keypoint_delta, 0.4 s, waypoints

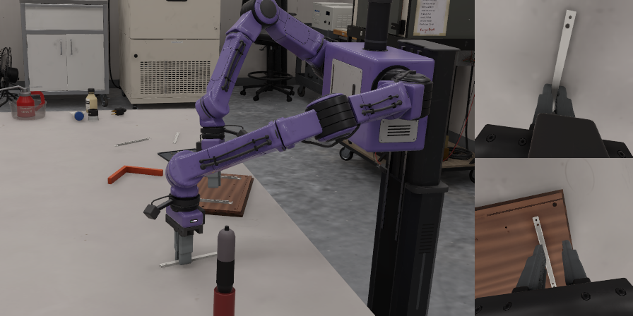R -41 591 1686, 6 98 -21, -14 -20 -97, 27. L -99 654 1346, 0 100 0, 50 0 -86, 9. Base. Camera 667, 1 29 96, 100 -4 0

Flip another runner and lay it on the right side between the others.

R484496534543438352527383377 L500499501495499507504499491
